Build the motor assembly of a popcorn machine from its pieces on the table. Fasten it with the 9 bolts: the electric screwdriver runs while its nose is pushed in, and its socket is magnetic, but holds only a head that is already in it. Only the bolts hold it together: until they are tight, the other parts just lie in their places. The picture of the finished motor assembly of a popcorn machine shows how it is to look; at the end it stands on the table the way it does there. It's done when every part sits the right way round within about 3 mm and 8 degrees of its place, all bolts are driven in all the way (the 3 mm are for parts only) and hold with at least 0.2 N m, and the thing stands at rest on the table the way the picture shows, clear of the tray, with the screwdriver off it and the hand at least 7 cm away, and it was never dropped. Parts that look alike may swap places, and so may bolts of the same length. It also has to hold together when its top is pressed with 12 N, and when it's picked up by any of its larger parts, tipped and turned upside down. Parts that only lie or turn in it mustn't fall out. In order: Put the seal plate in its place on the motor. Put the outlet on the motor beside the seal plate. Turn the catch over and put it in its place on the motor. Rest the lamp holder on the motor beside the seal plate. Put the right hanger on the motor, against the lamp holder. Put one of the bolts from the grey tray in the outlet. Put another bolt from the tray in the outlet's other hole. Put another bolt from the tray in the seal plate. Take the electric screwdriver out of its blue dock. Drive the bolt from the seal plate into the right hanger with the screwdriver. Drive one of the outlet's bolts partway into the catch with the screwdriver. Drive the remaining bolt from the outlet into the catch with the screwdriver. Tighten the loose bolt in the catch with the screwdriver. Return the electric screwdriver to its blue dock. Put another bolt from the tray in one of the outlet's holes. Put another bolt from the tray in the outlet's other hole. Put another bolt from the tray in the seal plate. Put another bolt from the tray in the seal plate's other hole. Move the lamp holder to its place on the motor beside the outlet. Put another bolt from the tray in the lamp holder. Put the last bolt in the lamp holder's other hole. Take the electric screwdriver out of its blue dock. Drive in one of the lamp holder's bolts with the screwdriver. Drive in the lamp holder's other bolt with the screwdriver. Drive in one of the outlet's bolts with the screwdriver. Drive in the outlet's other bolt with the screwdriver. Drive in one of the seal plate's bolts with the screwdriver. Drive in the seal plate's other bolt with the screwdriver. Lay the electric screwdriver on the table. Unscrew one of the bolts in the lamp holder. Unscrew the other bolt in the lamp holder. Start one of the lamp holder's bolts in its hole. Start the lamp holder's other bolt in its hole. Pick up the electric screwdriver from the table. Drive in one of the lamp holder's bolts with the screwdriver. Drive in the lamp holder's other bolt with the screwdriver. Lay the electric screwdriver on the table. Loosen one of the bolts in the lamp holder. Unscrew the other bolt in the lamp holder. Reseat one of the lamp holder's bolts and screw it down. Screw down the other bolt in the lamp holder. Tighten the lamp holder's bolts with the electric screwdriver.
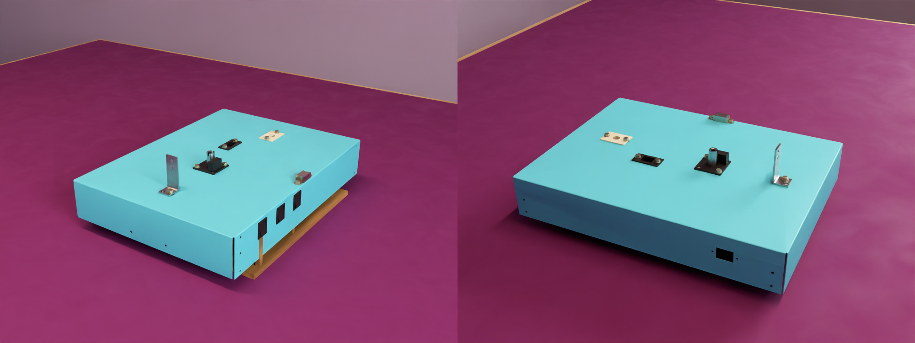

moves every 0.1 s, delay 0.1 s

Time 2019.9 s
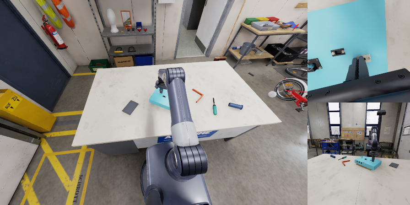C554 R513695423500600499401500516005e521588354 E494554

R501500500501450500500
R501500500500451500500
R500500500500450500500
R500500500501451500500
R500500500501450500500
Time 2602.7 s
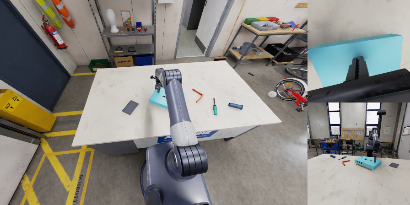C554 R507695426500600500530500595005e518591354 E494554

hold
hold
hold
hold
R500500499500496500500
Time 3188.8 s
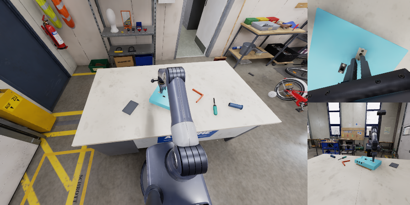C554 R513694423500600500475500597012e521587353 E494554

hold
R500501499
R500501499
hold
hold
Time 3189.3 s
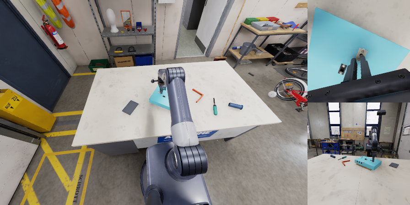C554 R513695423500600500475500597012e521588353 E494554

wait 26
R500500500
hold
hold
hold
R501500499
hold
hold
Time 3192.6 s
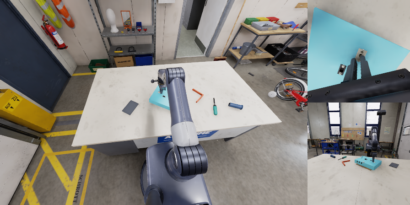C554 R513695423500600500475500597012e521588354 E494554

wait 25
R500499499500500500488
hold
hold
hold
hold
hold
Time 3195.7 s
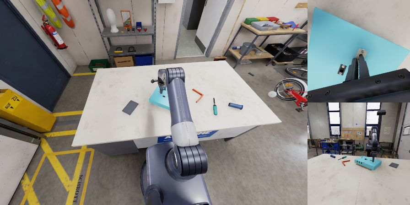C554 R513695423500600500475500597006e521588354 E494554

hold
hold
hold
hold
hold
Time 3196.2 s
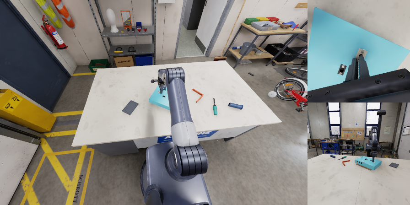C554 R513695423500600500475500597006e521588354 E494554

R501499500500499500500
R501499500500483500500
R500499500500463501500
R500499500501453501500
R500499500501450500500
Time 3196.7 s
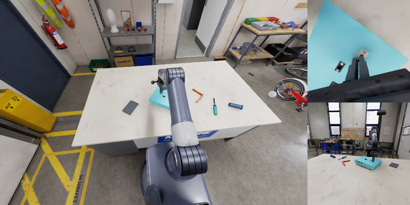C554 R513695423500600499450500587006e521588354 E494554

R500499500501450500500
R500499500500450500500
R500499500500450500500
R500499500500450500500
R500499500501450500500
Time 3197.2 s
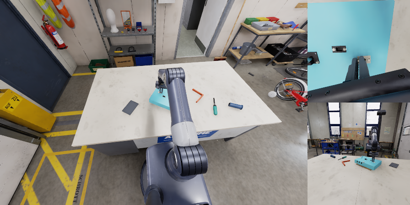C554 R513695423499600499400499501006e521589354 E494554

R500499500501450500500
R500499499500451500500
R500499499500451500500
R500499499500450500500
R500499499500450500500
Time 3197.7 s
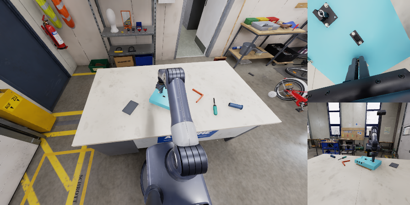C554 R513695423500600499435499424006e521588354 E494554

R500499499500451501500
R500499499500451501500
R500499500500450500500
R500499500500450500500
R500499500500450500500
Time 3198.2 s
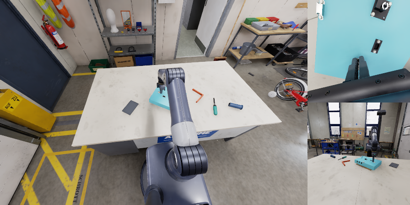C554 R513695423500600498533498406006e521589354 E494554

R501500500501451500500
R500500500501449501500
R500500500500451501500
R500501500500468500500
R500501500501488500500
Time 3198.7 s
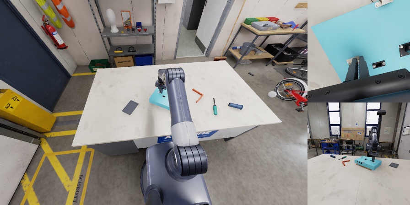C554 R513695423500600498595499468006e521589354 E494554

hold
hold
hold
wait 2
R500501500500500500514
R500501500500500500506
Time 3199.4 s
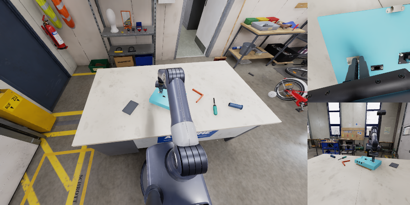C554 R513695423501600499596499473006e520589354 E494554

hold
hold
R501500499501506500500
R501500499501524500500
R500499499500541500500
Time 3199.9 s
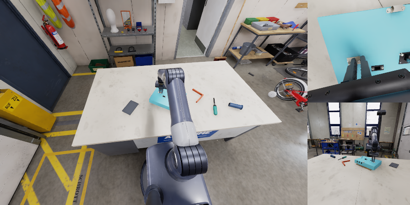C554 R513695423501600499594499466012e520589354 E494554

R500499499500549500500
R500499499500551500500
R501499499500550500500
R501499499500550500500
R501499499500549500500
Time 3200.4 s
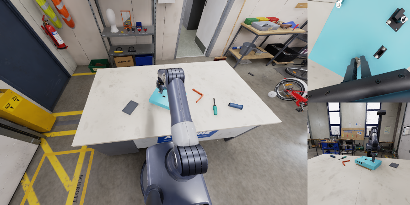C554 R513695423500600498528498404012e521589354 E494554

R501498500500549500500
R501499500501549500500
R500499499501550500500
R500499499500550500500
R501499499500550500500
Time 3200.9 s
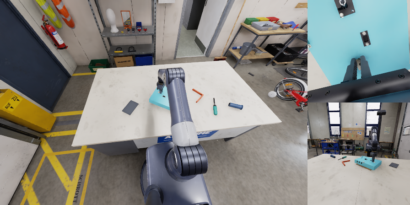C554 R513695423500600499439499421012e521588354 E494554

R501499499500550500500
R501499499500549501500
R500499499500550501500
R500499499500550500500
R500499499500550500500
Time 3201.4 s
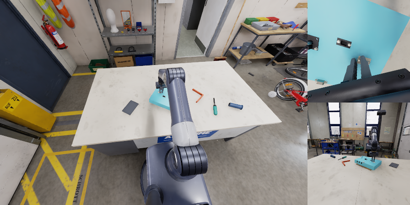C554 R513695423499600499400499504012e521588354 E494554

R501500499500550500500
R501499499500549500500
R500499499500549500500
R500499499500550500500
R501500499500545500500
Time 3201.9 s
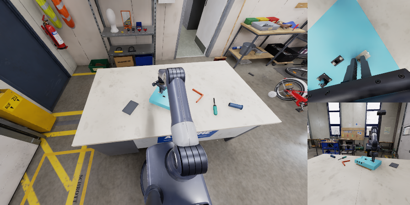C554 R513695423500600500445500584012e521588354 E494554

R501499499500526500500
R500499499500508500500
hold
hold
hold
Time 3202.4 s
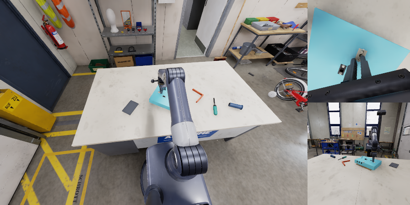C554 R513695423500600500475500597012e521588354 E494554

hold
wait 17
R501499500501497500500
R501499500501495500500
R501499499500497500500
hold
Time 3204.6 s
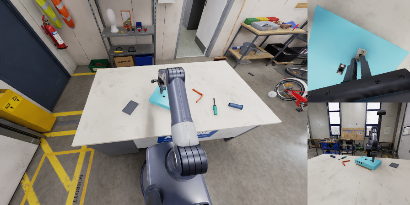C554 R513695423500600500471500596012e521588354 E494554

hold
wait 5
R500499499500500500488
hold
hold
hold
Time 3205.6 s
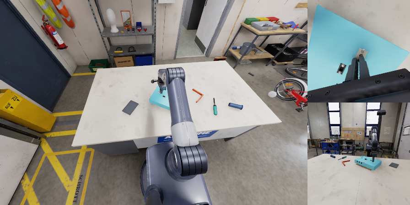C554 R513695423500600500471500596006e521588354 E494554

hold
hold
hold
hold
hold
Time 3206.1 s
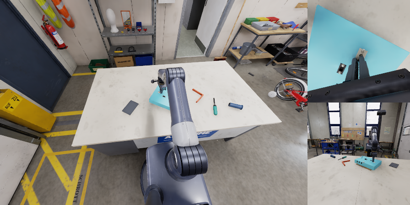C554 R513695423500600500471500596006e521588354 E494554

hold
hold
hold
R501500500500496500500
R501500500500479500500
